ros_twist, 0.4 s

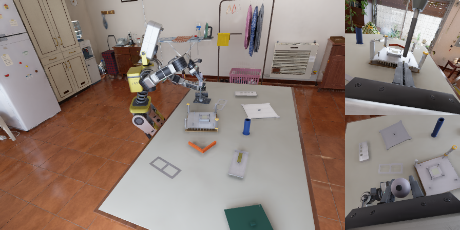R 461 -66 276, 55 -15 -82, -26 -97 0, 35. L 454 -48 85, -18 -98 -6, -98 18 1, 2. Base. Camera 296 -1560 873, -6 85 -52, 100 1 -9

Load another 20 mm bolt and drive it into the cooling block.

right_twist: {linear: {x: 0.002, y: 0.016, z: -0.020}, angular: {x: 0.00, y: 0.00, z: 0.00}}
right_gripper: {position: 0.015}
left_twist: {linear: {x: 0.000, y: 0.000, z: 0.000}, angular: {x: 0.00, y: 0.00, z: 0.00}}
left_gripper: {position: 0.004}
cmd_vel: {linear: {x: 0.000, y: 0.000}, angular: {z: 0.000}}
